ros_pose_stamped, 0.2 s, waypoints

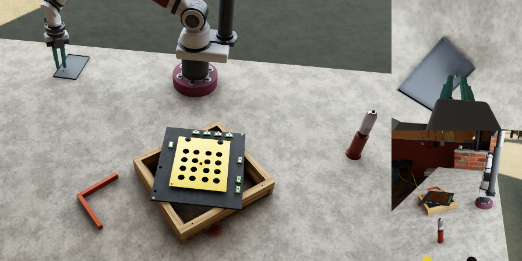R 6 -531 29, 8 -9 -99, 59 -80 12, 14. Camera 1135 169 966, -67 -10 -73, -15 99 0
pose: {position: {x: 0.0061, y: -0.5310, z: 0.0286}, orientation: {x: 0.949, y: 0.310, z: 0.025, w: 0.056}}
gripper: {position: 0.0140}

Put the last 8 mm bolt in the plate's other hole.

pose: {position: {x: 0.0061, y: -0.5302, z: 0.0241}, orientation: {x: 0.943, y: 0.327, z: 0.024, w: 0.055}}
gripper: {position: 0.0110}
